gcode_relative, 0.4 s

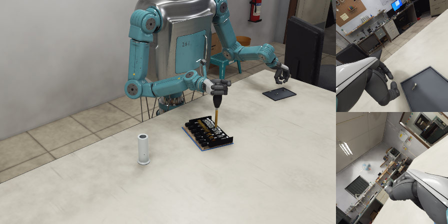R 558 -178 222, 86 50 9, 49 -87 4, 0, tips 36 63 103, 19 34 72, 5 33 71. L 429 416 18, 17 1 -99, -12 -99 -3, 2, tips 18 -34 106, 19 -60 108, 6 -43 74. Base. Camera 1350 -1232 823, -65 58 -48, 67 75 0

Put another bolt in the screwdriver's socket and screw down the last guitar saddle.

T1 G91 G1 X-4.1 Y1.5 Z-2.7
